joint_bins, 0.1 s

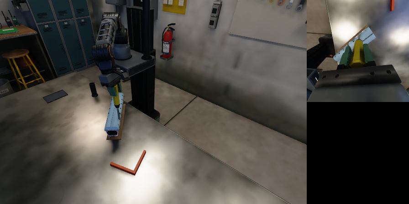R joints -45 55 51 11 69 117, 480 470 1044, -4 20 -98, 97 26 1, 30. Torso joints 565. Base. Camera 835 1017 1476, -60 -51 -62, -66 75 2

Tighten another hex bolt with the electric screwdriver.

128 128 128 128 128 128 41 128 128 128 128
